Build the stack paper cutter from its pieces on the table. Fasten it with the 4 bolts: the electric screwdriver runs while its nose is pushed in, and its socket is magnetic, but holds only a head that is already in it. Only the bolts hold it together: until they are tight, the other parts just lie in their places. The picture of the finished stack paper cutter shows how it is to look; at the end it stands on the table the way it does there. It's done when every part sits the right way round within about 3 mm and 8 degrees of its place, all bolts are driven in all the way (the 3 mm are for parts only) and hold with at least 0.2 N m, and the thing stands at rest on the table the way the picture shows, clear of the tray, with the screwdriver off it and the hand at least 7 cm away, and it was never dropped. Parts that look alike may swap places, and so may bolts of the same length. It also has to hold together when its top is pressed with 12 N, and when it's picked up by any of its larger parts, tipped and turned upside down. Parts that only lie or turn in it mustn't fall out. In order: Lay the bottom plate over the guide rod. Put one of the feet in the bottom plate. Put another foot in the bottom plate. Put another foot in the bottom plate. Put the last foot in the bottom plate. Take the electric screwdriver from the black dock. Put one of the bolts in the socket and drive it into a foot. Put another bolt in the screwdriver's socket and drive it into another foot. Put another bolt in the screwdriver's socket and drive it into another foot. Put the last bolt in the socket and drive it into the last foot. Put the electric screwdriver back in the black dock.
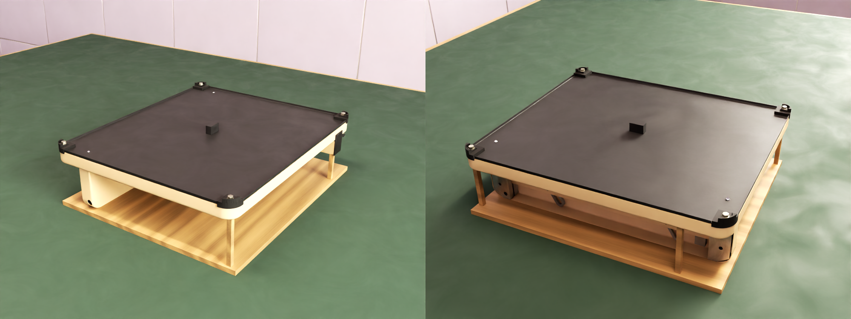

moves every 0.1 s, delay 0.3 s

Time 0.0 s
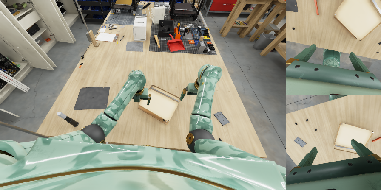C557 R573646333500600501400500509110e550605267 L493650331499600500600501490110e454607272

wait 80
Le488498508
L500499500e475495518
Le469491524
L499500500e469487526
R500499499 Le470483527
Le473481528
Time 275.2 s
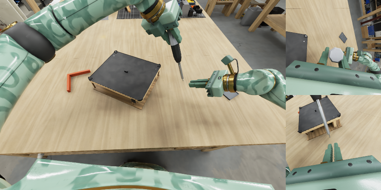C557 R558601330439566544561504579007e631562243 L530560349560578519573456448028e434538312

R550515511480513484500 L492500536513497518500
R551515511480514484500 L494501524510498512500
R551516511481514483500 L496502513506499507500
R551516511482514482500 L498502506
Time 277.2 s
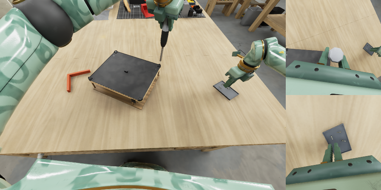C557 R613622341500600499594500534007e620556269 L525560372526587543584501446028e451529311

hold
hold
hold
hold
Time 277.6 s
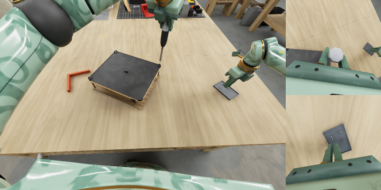C557 R613622341500600499594500533007e620556269 L525560372526587542584501446028e451529311

hold
L499499498
L498502497
L498504496
L498505497
L498504498
L499503498
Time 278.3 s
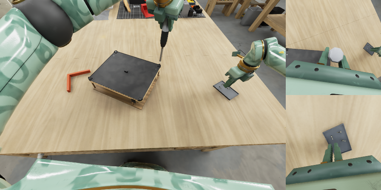C557 R613622341500600499594500533007e620556269 L525561371526587542584501446028e450530311

L500502498
L500502499
L500502499
L500502499
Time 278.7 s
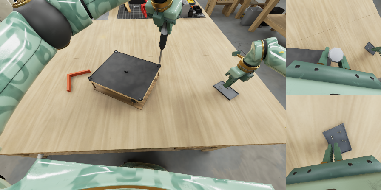C557 R613622341500600499594500533007e620556269 L525563371526587542584501446028e449531312

hold
hold
hold
hold
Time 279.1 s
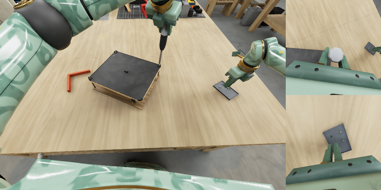C557 R613622342500600499594500533007e620556270 L525564371526587543584501446028e449531312

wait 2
L500500500
L500498500
L500497500
hold
L500498499
L500500498
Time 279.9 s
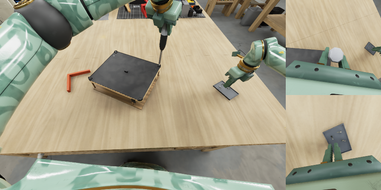C557 R613622341500600499594500534007e620556269 L525564371526587542584501446028e449531312

L500501499
L499501499
hold
hold
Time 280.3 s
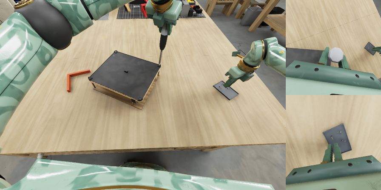C557 R613622341500600499594500533007e620556269 L525564371526587542584501446028e449531312

hold
hold
hold
hold
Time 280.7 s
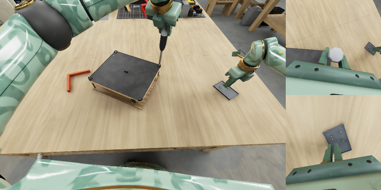C557 R613622341500600499594500533007e620556269 L525565371526587542584501446028e448532312

L500500499
L500503499
L500505499
L499505499
L499507499
hold
L500505500
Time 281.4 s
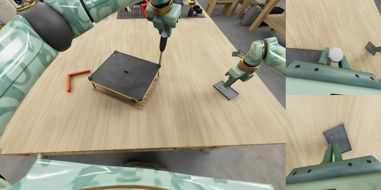C557 R613622342500600499594500533007e620556269 L525566371526587542584501446028e448533312

hold
R500499500
L499504500
hold
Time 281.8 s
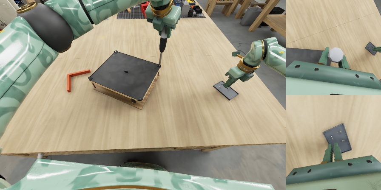C557 R613622342500600499594500533007e620556270 L525567371527586543584501446028e448533312

L499505500e502510500
L500507500
hold
L500507500
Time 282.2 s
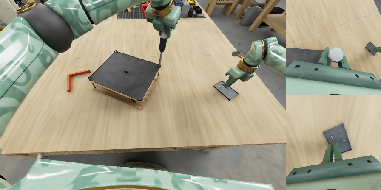C557 R613622342500600499594500533007e620556270 L525567371527586543584500446028e448534312

hold
L499508500
hold
hold
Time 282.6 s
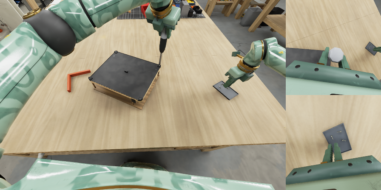C557 R613622342500600499594500534007e620556270 L525567371527586543584501446028e449536312

L500508501
hold
hold
hold
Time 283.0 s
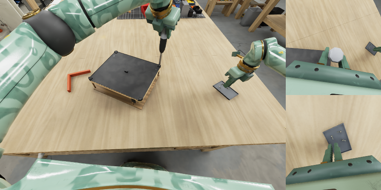C557 R613622342500600499594500534007e620556270 L525567371527586543584501446028e448536312

L500508500
hold
hold
L499508501
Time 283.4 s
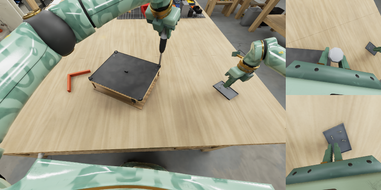C557 R613622342500600499594500534007e620556270 L525568371527586543584501446028e448536312

hold
hold
L500508500
L500509500
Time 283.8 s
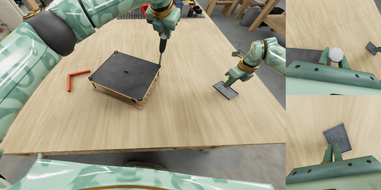C557 R613622342500600499594500533007e620556270 L525568371527586543584501446028e448536312

hold
hold
hold
hold
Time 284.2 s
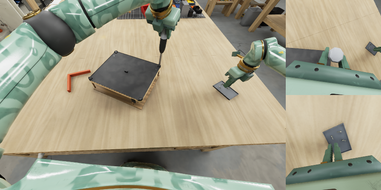C557 R613622342500600499594500533007e620556270 L525568371527586543584501446028e448536313

hold
hold
hold
hold
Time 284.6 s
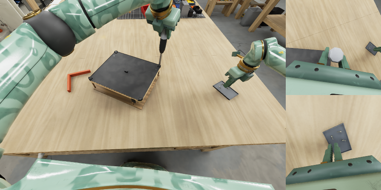C557 R613622342500600499594500533007e620556270 L525568371527586543584501446028e448536312

hold
hold
hold
L500509501
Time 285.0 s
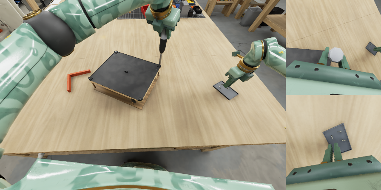C557 R613622342500600499594500534007e620556270 L525568371527586543584501446028e448536312

hold
hold
hold
hold
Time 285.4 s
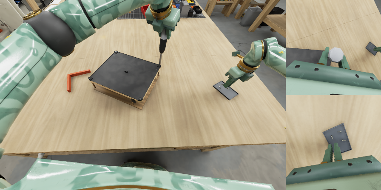C557 R613622342500600499594500534007e620556270 L525568371527586543584501446028e448536313

hold
hold
hold
hold
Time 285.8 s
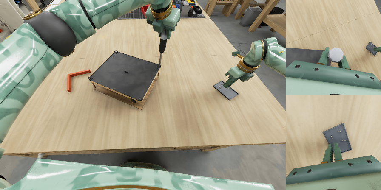C557 R613622342500600499594500533007e620556270 L525568371527586543584501446028e448536312

hold
hold
L499508500
hold
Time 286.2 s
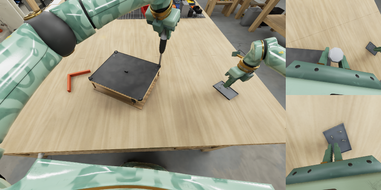C557 R613622342500600499594500534007e620556270 L525568371527586543584501446028e448536312

hold
L500509501
L500509501499500501500
hold
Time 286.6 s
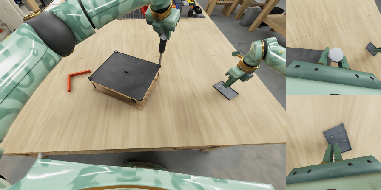C557 R613622342500600499594500534007e620556270 L525568371527586543585501447028e448536313

hold
hold
hold
hold
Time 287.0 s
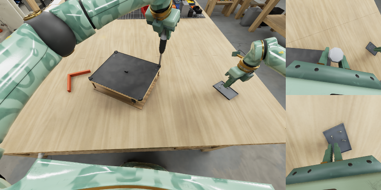C557 R613622342500600499594500533007e620556270 L525568371527586543585501447028e448536313

hold
hold
hold
hold
